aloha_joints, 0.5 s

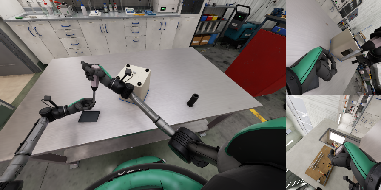R joints 26 -2 -33 84 128 -30 -9, 497 165 332, -21 88 42, 98 17 13, 0, tips 36 65 102, 20 37 70, 5 35 70, -9 30 68, -21 28 67. L joints 21 31 -13 64 115 -75 0, 480 182 94, -35 -93 -7, -91 32 24, 0, tips 19 -41 106, 20 -53 107, 7 -45 63, -10 -43 56, -22 -42 51. Torso joints 284. Base. Camera 114 -17 574, 62 -15 -77, -22 -98 2
[0.372, 0.541, -0.221, 1.124, 1.999, -1.310, -0.003, 0.00, 0.019, -0.041, 0.106, 0.020, -0.053, 0.107, 0.007, -0.045, 0.063, -0.010, -0.043, 0.056, -0.022, -0.042, 0.051, 0.454, -0.030, -0.576, 1.460, 2.241, -0.518, -0.160, 0.00, 0.036, 0.065, 0.102, 0.020, 0.037, 0.070, 0.005, 0.035, 0.070, -0.009, 0.030, 0.068, -0.021, 0.028, 0.067, 0.284, 0.000, 0.000, 0.000]

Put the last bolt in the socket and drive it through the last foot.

[0.144, 0.540, -0.102, 1.399, 1.977, -1.026, 0.017, 0.00, 0.019, -0.044, 0.104, 0.020, -0.050, 0.105, 0.007, -0.045, 0.063, -0.010, -0.043, 0.056, -0.022, -0.042, 0.051, 0.457, -0.025, -0.581, 1.465, 2.237, -0.512, -0.154, 0.00, 0.034, 0.071, 0.098, 0.022, 0.042, 0.053, 0.006, 0.043, 0.056, -0.010, 0.040, 0.051, -0.023, 0.040, 0.047, 0.284, 0.000, 0.000, 0.000]
